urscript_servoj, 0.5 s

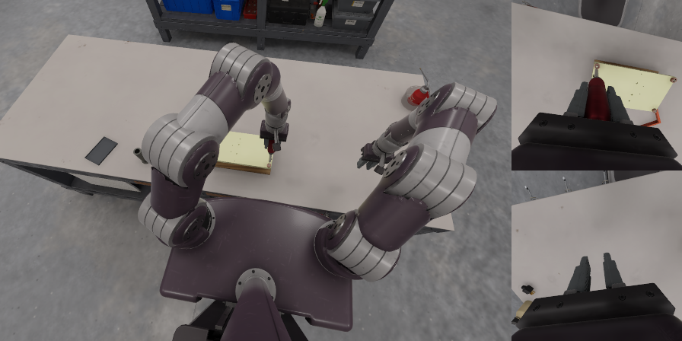R joints 27 43 36 79 0 23 -27, 426 -370 214, -1 1 -100, 0 100 1, 27. L joints -26 33 36 82 1 29 25, 425 12 269, -2 0 -100, 0 100 0, 34. Torso joints 897. Base. Camera 2 7 988, 39 6 -92, 16 -99 0
servoj([0.4662, 0.7450, 0.6202, 1.3771, 0.0075, 0.3973, -0.4757]) # right
rq_move(183) # right
servoj([-0.4485, 0.5835, 0.6269, 1.4389, 0.0138, 0.5039, 0.4321]) # left
rq_move(163) # left
set_torso([0.897])
set_base([0.000, 0.000, 0.0000])

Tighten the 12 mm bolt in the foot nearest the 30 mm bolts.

servoj([-0.4547, 0.5960, 0.6478, 1.4461, 0.0163, 0.4632, 0.4357]) # left
rq_move(191) # left
